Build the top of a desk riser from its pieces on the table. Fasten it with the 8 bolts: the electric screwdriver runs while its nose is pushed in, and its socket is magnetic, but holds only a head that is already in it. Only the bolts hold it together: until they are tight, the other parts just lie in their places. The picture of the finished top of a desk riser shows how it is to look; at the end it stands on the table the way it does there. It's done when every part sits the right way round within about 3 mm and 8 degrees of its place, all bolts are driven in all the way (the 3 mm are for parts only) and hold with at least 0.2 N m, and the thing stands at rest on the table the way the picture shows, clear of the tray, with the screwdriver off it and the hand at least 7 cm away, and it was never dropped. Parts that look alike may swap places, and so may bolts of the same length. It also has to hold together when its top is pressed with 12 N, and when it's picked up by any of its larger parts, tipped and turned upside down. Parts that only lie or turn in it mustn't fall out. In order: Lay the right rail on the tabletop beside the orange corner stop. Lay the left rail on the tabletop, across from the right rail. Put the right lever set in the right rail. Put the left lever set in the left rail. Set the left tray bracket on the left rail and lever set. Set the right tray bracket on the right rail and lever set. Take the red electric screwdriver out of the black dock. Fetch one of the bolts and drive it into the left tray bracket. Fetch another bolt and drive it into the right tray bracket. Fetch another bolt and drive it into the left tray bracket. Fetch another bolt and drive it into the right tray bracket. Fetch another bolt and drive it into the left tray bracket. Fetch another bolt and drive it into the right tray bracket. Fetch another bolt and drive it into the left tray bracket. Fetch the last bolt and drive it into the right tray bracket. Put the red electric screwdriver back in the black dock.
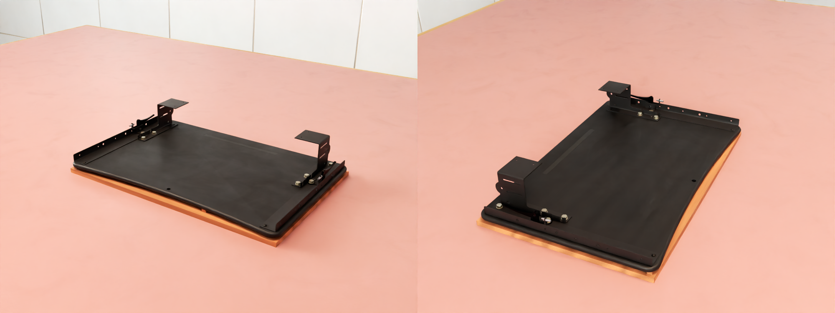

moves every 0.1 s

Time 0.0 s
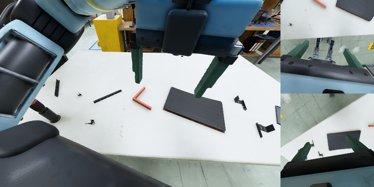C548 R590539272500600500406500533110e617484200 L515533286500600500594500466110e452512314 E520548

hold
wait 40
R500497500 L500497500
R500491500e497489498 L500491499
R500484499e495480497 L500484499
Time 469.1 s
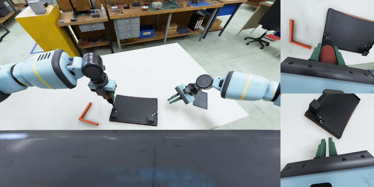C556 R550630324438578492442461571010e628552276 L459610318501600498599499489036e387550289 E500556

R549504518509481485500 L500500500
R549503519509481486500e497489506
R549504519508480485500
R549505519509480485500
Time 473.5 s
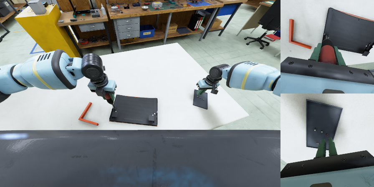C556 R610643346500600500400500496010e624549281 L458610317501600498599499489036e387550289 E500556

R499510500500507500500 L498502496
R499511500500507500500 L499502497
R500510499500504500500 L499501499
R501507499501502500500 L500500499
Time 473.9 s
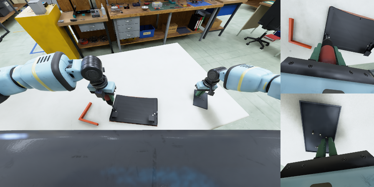C556 R610647346500600500400500504010e623552282 L458612316501600498599499489036e386551288 E500556

R500504500 L500500500
R500502500 L500500500
L500500499
hold
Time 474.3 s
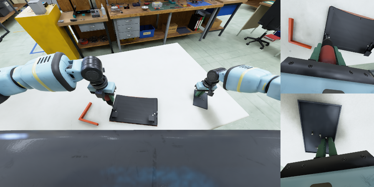C556 R610648346500600501400500505010e623552282 L458612316501600499599499489036e386551288 E500556

L501500500
L501501500500500500500
L500501500
hold
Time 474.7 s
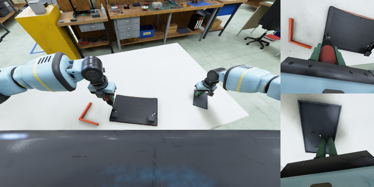C556 R610648346500600501400500505010e623552282 L458612316500600499599500489036e386551288 E500556

L500502500
L500503500
L500503500
L500504500
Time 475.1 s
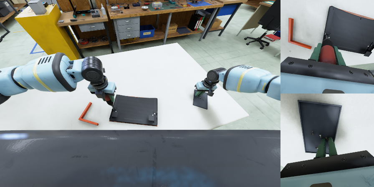C556 R610648346500600501400500505010e623552282 L458612316500600499599500489036e386551288 E500556

L500504500
L500503500
hold
hold
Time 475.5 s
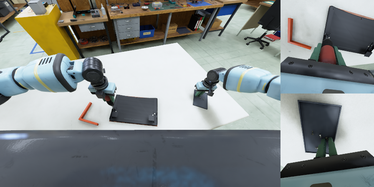C556 R610648346500600501400500505010e623552282 L458613316500600499599499489036e386551288 E500556

hold
hold
hold
R500501500 L500502500
R499503500 L500503500
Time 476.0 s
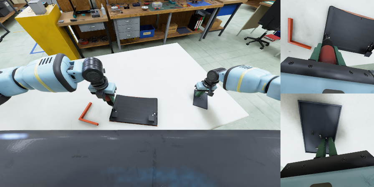C556 R610649346500600501400500505010e623553282 L458613316500600499599499489036e386551288 E500556

R499503500500500500497 L500504500
L500504501
R500502500499500500495 L500505501
hold
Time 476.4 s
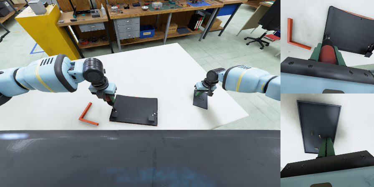C556 R609649346500600500400500505002e622553282 L458614316500600499599499489036e387552289 E500556

R501502500500500500500 L500504500
hold
hold
hold
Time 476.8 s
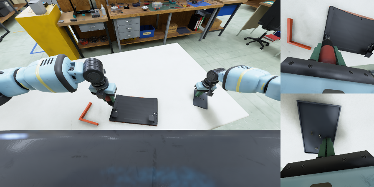C556 R610649346500600500400500505002e622553282 L458614317500600499599500489036e387552289 E500556

hold
hold
hold
hold
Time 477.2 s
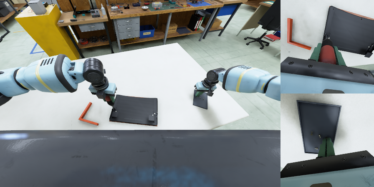C556 R610649346500600500400500505002e622553282 L458614316500600499599500489036e387552289 E500556

R501501500
R501500501 L500504500
R501496501
R500490501
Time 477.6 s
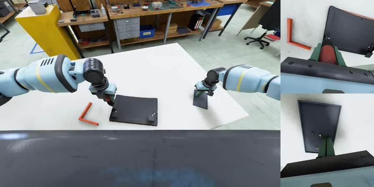C556 R610647346500600500400500505002e623553282 L458614316500600499599500489036e386552288 E500556

R499483501
R500477501
R501474500e506483496
R500474500 L500504500
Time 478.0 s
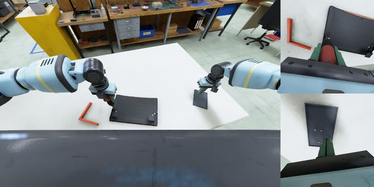C556 R610639347500600500400500505002e625547280 L458614316500600499599500489036e387552288 E500556

R500478500
R499486500
R499493501
R500497501
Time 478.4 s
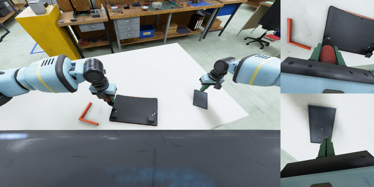C556 R609632347500600500400500505002e627544279 L458615317500600499599500489036e387552289 E500556

hold
L500503499
hold
hold
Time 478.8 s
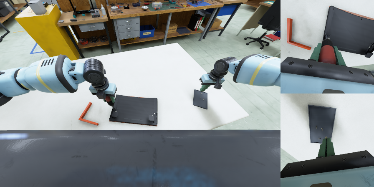C556 R610632347500600500400500505002e627544279 L458615316500600499599500489036e387552289 E500556

L500504500
hold
hold
L500503499
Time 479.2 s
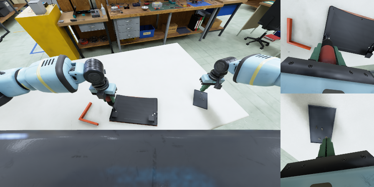C556 R610632347500600500400500505002e627544279 L458615316500600499599500490036e387552289 E500556

hold
hold
hold
hold
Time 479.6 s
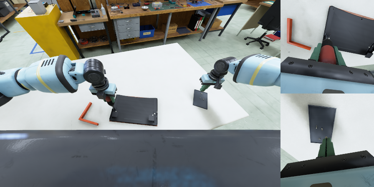C556 R610632347500600500400500505002e627544279 L458615316500600499599500489036e387552288 E500556

hold
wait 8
R498500501500498500500
R496501501500495500500
R492501500500490499500
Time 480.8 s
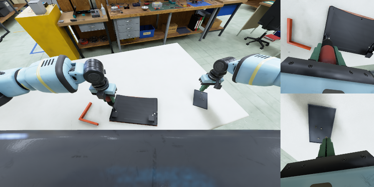C556 R608632347500600500400500499002e626544279 L458615316500600499599500489036e387552288 E500556

R487500499500485499500
R482499499500480498500
R479500499500475498500
R477500500500473498500e494496507
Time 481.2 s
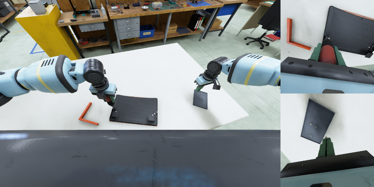C556 R600632346503600501406503466002e625544281 L458615316500600499599500489036e387552288 E500556

R476500499500473498500
R476500500501473498500
R476500500501473498500
R476501499500474498500e491497508
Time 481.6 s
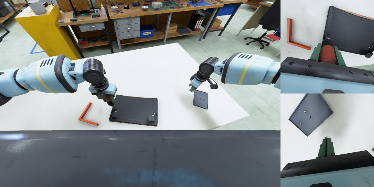C556 R589631346505600503428506431002e622543284 L458614316500600499599500489036e386552288 E500556

R476501499500474498500
R476500499501473498500
R476501497501473498500
R476500497501474498500
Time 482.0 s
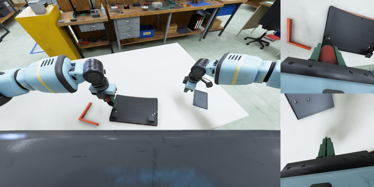C556 R580632345506600507457509410002e618542287 L458615316500600499599500489036e387552288 E500556

R476500497501474498500e491497507
R475500497501473499500
R475500496501474499500
R474501494502474498500
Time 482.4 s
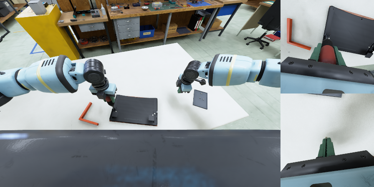C556 R567632344505599511502511401002e615542290 L458615316500600499599500489036e387552289 E500556

R474500496502474498500e490496508
R474499496502474498500
R475499495502474498500
R474499494503473498500
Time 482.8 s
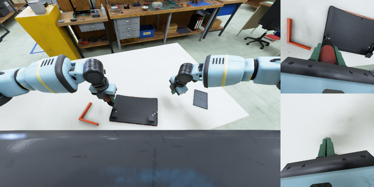C556 R556631341503599517542514410002e611540293 L458615316500600499599500489036e387552288 E500556

R473501492503473498500
R473501492503474498500e488497507
R473500492503474498500
R472499492504473498500
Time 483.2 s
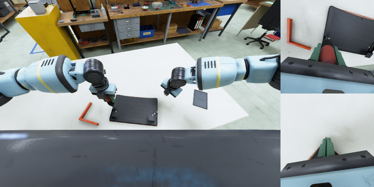C556 R544632338498598522575516435002e606540296 L458615316500600499599500489036e387552288 E500556

R472501492504473498500
R472500492504474498500
R472500491505474498500e485496508
R471500491506474498500
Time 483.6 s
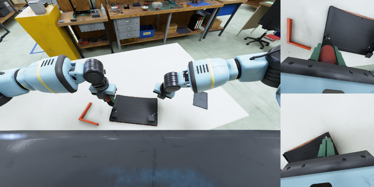C556 R531631333492596527595516472002e600538299 L458615316500600499599500489036e387552288 E500556

R471500490506474498500
R471499490506474499500
R472501489507474498500
R472500488507474498500
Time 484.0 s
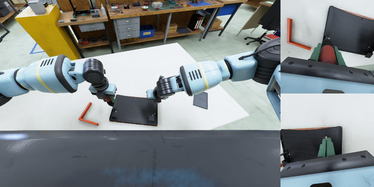C556 R520631329484594531599514508002e593538302 L458614316500600499599500489036e386552288 E500556

R471498487508475498500
R471496487509475499500
R472496486509475499500
R474497487508477499500
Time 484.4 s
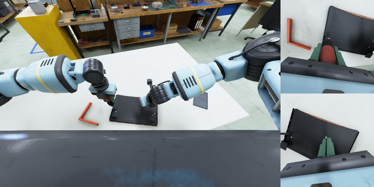C556 R507630323473590535588508547002e586537304 L458614316500600499599500489036e387552288 E500556

R476499487508479499500
R480504490507482499500
R485510493504488499500
R490516497502493500500
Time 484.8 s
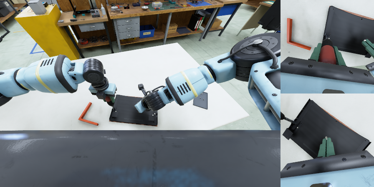C556 R497632318465587535572501570002e579539306 L458614316500600499599500489036e387552288 E500556

R495521501501497500500
R498522501
R499519502
R499514502
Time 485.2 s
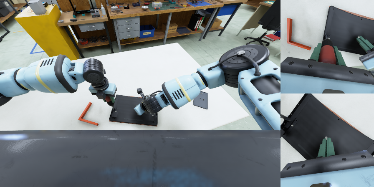C556 R496641319465587535571500571002e577546306 L458614316500600499599500489036e386552288 E500556

R499510501
R500507500
R500506500
R500505500
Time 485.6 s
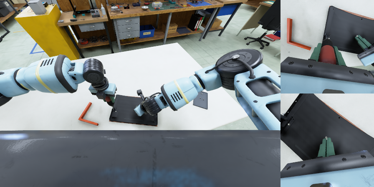C556 R496644319465587535571500571002e576549306 L458614316500600499599500489036e386552288 E500556

R500506500
hold
R500507500
hold
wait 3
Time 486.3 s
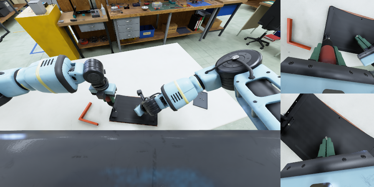C556 R496644320464586536571500571002e577549306 L458615316500600499599500489036e386552289 E500556

hold
hold
L500502500
L500500500
